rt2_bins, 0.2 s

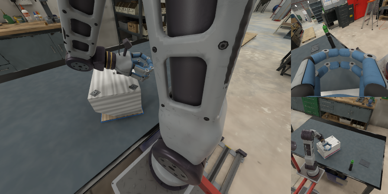R 589 -128 217, -37 -87 -34, -86 45 -23, 0, tips 18 -7 130, 18 6 130, -18 9 131, -18 -8 131. Base. Camera 312 138 436, 53 -45 -72, -65 -76 0

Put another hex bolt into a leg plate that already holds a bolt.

0 126 158 133 120 156 164 255 128 128 128 128 128 128 128 128 128 128 128 128 128 128 128
